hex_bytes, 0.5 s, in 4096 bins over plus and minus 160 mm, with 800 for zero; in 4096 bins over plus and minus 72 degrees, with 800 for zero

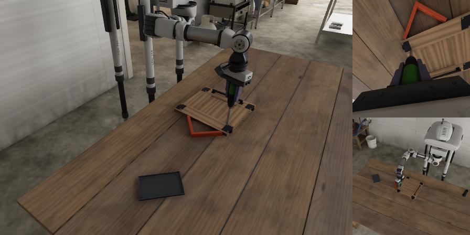R 227 508 819, 0 100 1, -66 -1 75, 32. Base. Camera 672, 0 60 80, 100 0 0

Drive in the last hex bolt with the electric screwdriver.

8027FF84D800800800FFB800800800
